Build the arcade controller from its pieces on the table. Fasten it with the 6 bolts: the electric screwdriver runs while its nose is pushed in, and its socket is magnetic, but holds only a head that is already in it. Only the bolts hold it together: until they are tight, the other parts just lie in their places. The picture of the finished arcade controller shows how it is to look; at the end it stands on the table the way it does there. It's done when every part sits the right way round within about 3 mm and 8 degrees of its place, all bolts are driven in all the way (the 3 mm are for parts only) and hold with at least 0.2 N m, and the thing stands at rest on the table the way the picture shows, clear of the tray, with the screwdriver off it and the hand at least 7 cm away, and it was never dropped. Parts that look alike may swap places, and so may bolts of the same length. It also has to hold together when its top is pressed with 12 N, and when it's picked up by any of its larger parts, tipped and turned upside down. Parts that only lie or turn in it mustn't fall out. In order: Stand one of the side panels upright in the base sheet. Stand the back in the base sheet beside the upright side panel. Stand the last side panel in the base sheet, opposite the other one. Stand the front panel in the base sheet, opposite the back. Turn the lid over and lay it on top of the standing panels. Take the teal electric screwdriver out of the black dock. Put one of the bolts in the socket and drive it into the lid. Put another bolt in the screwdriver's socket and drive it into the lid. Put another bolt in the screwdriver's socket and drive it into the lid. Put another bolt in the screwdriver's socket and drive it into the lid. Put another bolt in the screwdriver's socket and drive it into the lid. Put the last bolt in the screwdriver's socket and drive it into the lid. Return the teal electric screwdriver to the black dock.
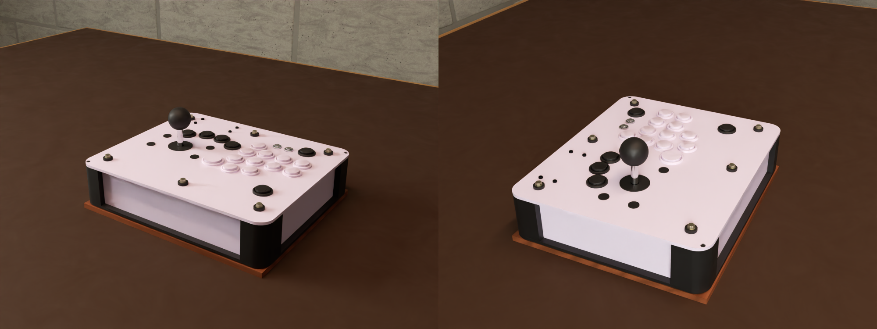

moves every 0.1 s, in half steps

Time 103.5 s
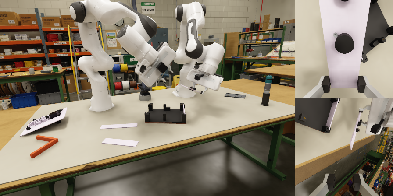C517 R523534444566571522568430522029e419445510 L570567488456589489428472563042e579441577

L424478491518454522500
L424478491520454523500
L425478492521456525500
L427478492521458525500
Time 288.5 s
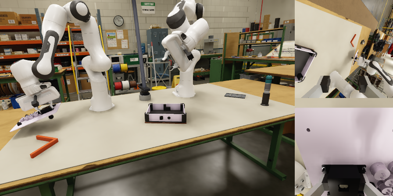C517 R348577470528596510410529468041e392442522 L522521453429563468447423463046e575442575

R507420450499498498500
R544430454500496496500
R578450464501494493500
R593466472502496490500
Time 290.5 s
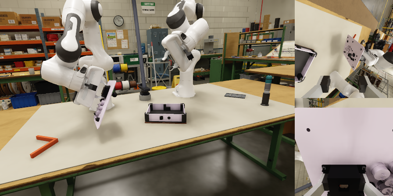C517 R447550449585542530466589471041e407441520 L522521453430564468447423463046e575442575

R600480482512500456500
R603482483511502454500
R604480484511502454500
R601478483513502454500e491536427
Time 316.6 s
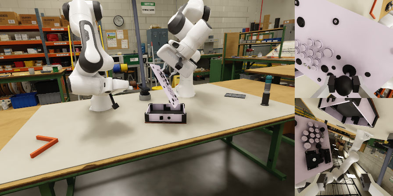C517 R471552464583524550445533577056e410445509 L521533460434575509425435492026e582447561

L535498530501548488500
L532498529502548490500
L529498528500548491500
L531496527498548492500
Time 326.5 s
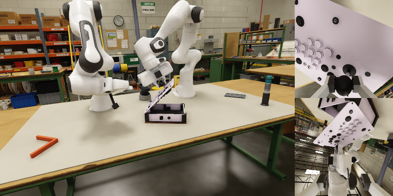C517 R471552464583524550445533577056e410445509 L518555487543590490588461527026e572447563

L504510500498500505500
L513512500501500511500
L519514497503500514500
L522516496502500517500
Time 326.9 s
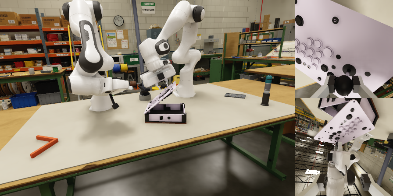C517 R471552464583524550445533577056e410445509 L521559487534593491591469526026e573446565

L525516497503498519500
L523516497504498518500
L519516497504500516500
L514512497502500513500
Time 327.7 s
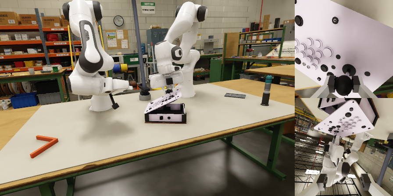C517 R471552464583524550445533577056e410445509 L528566486512599494596490525026e578445566

L511512499503500510500
L511512499503500510500e522504489
L512518501503500514500
L513518498503498514500
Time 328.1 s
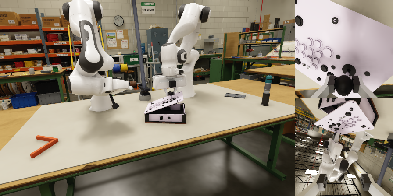C517 R471552464583524550445533577056e410445509 L530570486502600496597499525026e582446564

L510516497502500513500
L508514498502500513500
L509516500502500513500
L508516498502500513500
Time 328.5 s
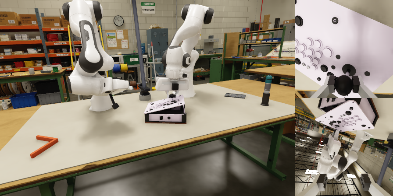C517 R471552464583524550445533577056e410445509 L532574486492600497596509525026e587448560

L508518498503500514500
L506516499504498512500
L504512500503498510500
L504514500503500510500
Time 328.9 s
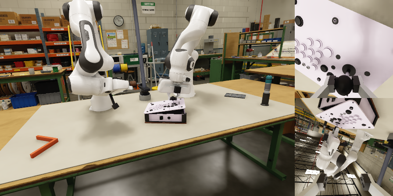C517 R471552464583524550445533577056e410445509 L533577486483599499595517525026e594451557

L506518499502500513500
L508518498502500513500
L506516499502500513500
L504512498502500508500
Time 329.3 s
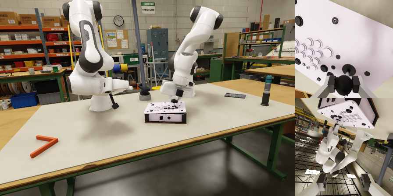C517 R471552464583524550445533577056e410445509 L535581485473596500593526525026e601456553

L502508499502498504500
hold
hold
L501498502500500500500
hold
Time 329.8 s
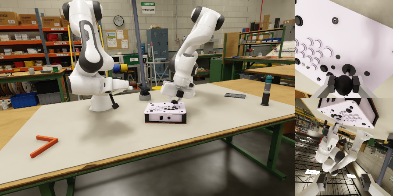C517 R471552464583524550445533577056e410445509 L535582485472596500593527526026e602457552

hold
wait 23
L502500499
L502500499503500501500
L504502498
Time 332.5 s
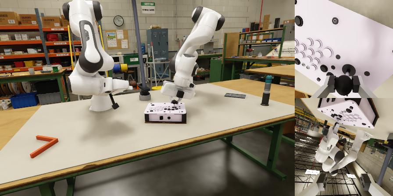C517 R471552464583524550445533577056e410445509 L535582485471596501593528526026e603458552

L504502498503498501500
L504502498
L504502498
L501500497500500500500
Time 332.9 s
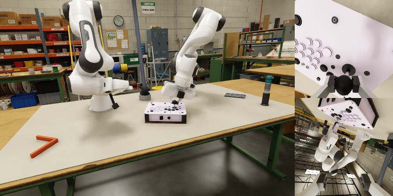C517 R471552464583524550445533577056e410445509 L536583485470595501592529527026e604459551

hold
L502502499
L500500500
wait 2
L498500501
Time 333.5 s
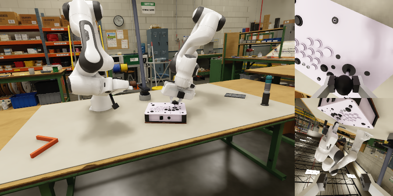C517 R471552464583524550445533577056e410445509 L536583485470595501592528527026e604459551

hold
L499500498
hold
hold
L501500497
hold
L501502497
hold
L500504500
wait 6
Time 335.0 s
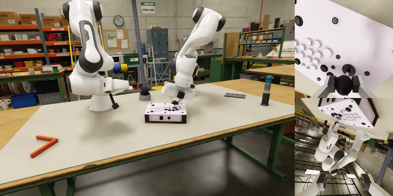C517 R471552464583524550445533577056e410445509 L536583485470595501592529527026e604459551

hold
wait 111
R504496498496500500500 L500504500500500500520
R507488496490498498500
R513474496480496496500 L500498500
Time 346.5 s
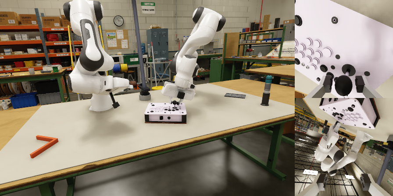C517 R472550463583525549445537574056e411444510 L536584485470595501592529527045e604459551

R522456491469494495500 L500486500
R531438487457494494500 L505464497499502498500
R535430485449492492500 L512442496500504496500
R540430487446490491500 L537442493496514488503
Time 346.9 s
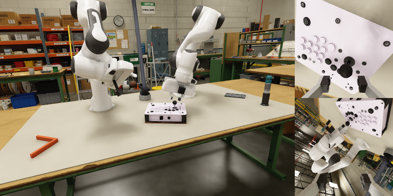C517 R479537461582536544444562554056e414440524 L538575484473596501593526524049e605455556

R547436490445490492500 L572464487494528479500e485468547
R554442496445488493500 L597484483492536470503
R562450499446486495500 L605492482492540466500
R571460503447484497500 L607496483492540466500
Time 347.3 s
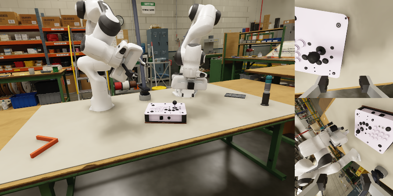C517 R491525460580549535443580519056e417439538 L558571481494600500600506496052e601449564

R574470506447484497500 L608498484494540465500
R578478508447482497500 L608500489496540464503
R580482509446482500500 L606498494497540463500
R582484513447480502500e515504522 L607498501499538462500
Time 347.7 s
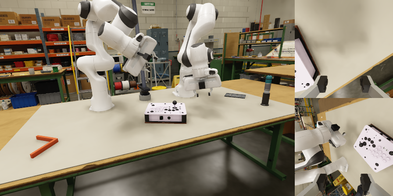C517 R508520462576560525444580478056e419440544 L580571479519598495592481467055e598447568

R582484517448478503500 L606496506502538463500
R585486518448478503500 L605496510506538462500
R585486518451476504500 L605498515507538461500
R586488520452474506500 L604500520510536462504
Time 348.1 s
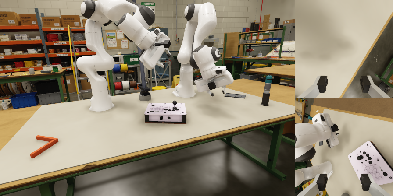C517 R526517465570570514450563441056e422440545 L602571482543590490571460442055e595445570

R587488517451474509500 L603500523513534462500
R587488517451474509500 L602498526516534461500
R586488516453472510500 L604500529518532460500
R583486515456472511500 L602500534518530460504
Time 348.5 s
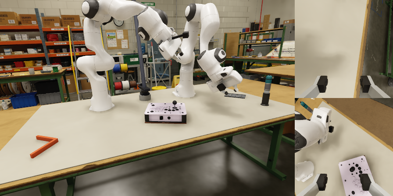C517 R544514469563578503462533414056e425441538 L624571487564576486541452422055e596445572

R582486513458472510500 L598500541521528461504
R575486512462474508500 L593498548524526459504
R561490510468480507500 L590496551527524460497
R546494508478486504500 L587496553527522460500e519504506
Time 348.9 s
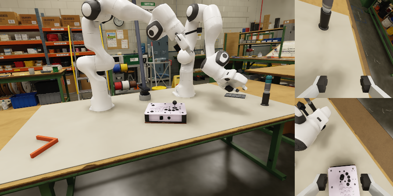C517 R558510472557581491477506403056e428443525 L644570498580557484510460409056e598445573

R531498505486490503500 L586498556527520460500
R515500499494494501500 L582500562529518459500
L581496565531514458500
L577498565531512458500
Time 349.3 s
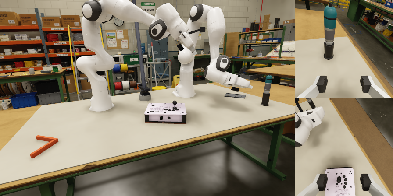C517 R561510472557582490480502402056e430444521 L662569511592535483489481402056e603446574

R500502500 L571500563530512461500
L564504553523510469500
L559504533514506479500e542518504
L547506515508502489500
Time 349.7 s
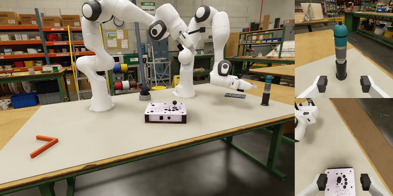C517 R561510472557581490480502402056e430444521 L676570520596519480480499402056e611450574

L533506504
L518504500
hold
hold
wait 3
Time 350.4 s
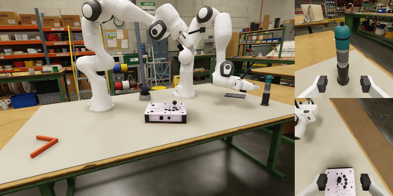C517 R562510472557582490480502402056e430444521 L679571520596518480480500402056e615451574

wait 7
L502500499500500500503
L508502498
L520502499500500500495
L538506497
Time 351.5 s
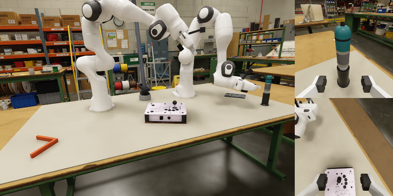C517 R561510472557582490480502402056e430444521 L682571520596518480480500402056e616452574

L555508493500500500491
L555510495
L548506494
L537506493
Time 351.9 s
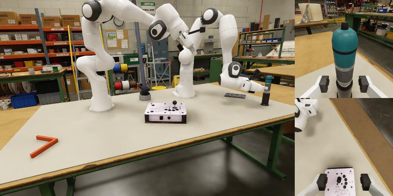C517 R561510472557582490480502402056e430444521 L693573518596518481480500402050e621455573

L530506492e521512505
L524504495
L517502498
L507500496
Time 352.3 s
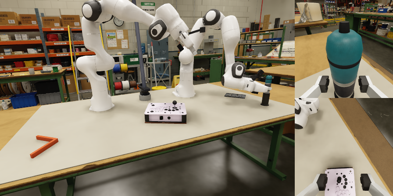C517 R561510472557582490480502402056e430444521 L698573517596518481480500402050e625457574

hold
L500500500
L500498500500502500460
L500500500500502500460
L500500500500500500460
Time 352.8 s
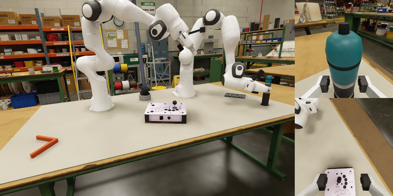C517 R561510472557582490480502402056e430444521 L698573517596518480479500402041e625457574

L500500500500500500460
hold
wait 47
L500496500
L500486500
